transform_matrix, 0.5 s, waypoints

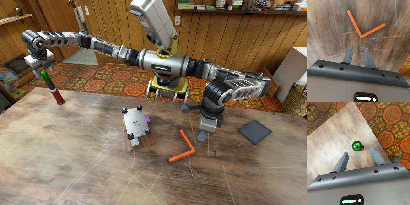R 391 -571 231, -8 -42 -91, -98 17 0, 64. L 460 280 170, 0 0 -100, -100 0 0, 30. Base. Camera 822 219 635, -69 -26 -68, -34 94 -1
right matrix: -0.156 -0.985 -0.078 0.391 -0.892 0.174 -0.417 -0.571 0.425 0.005 -0.905 0.231; gripper: 0.064
left matrix: 0.001 -1.000 -0.002 0.460 -1.000 -0.001 -0.001 0.280 0.001 0.002 -1.000 0.170; gripper: 0.030
base: 0.000 0.000 0.000

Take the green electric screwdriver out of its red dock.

right matrix: -0.159 -0.985 -0.072 0.388 -0.890 0.174 -0.422 -0.592 0.428 -0.003 -0.904 0.183
